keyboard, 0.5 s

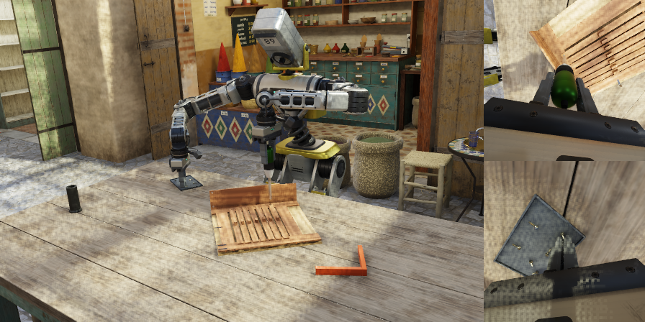R -281 662 1800, 0 100 0, -17 0 -98, 2. L 61 485 1526, 0 100 -1, -61 0 -80, 36. Base. Camera 677, -2 30 95, 100 6 0

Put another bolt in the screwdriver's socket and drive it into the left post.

R> a2 r22 w8 k1 e2 l5 x1 L> a1 r37 x10
